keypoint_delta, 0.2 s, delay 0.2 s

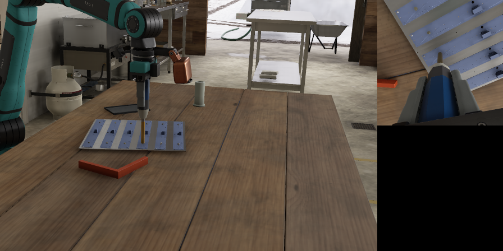R -120 360 1442, 0 100 0, 23 0 97, 31. Base. Camera 502, 1 29 96, 100 -3 0

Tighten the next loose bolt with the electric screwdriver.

R499505499509500532495500472 B500500500
